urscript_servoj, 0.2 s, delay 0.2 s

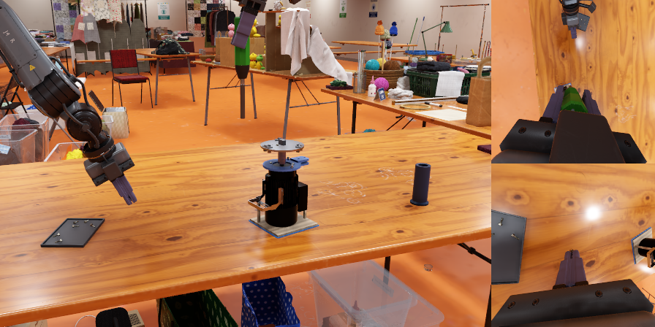R joints -14 48 -46 87 -31 -13 91, 151 -249 846, -1 42 -91, 20 89 41, 2. L joints 75 24 -96 126 -69 -11 68, 255 -9 1193, -16 -30 -94, -88 48 -1, 37. Torso joints 718. Base. Camera 1160 -602 1236, -79 53 -29, 56 83 -1
servoj([-0.2411, 0.8431, -0.8023, 1.5198, -0.5419, -0.2347, 1.5858]) # right
rq_move(251) # right
servoj([1.3122, 0.4263, -1.6724, 2.2064, -1.2000, -0.2003, 1.1948]) # left
rq_move(155) # left
set_torso([0.718])
set_base([0.000, 0.000, 0.0000])

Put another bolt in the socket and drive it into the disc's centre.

servoj([-0.2236, 0.7925, -0.7200, 1.4906, -0.6836, -0.0909, 1.8185]) # right
rq_move(254) # right
servoj([1.3129, 0.4186, -1.6696, 2.2126, -1.2035, -0.2019, 1.2087]) # left
rq_move(255) # left
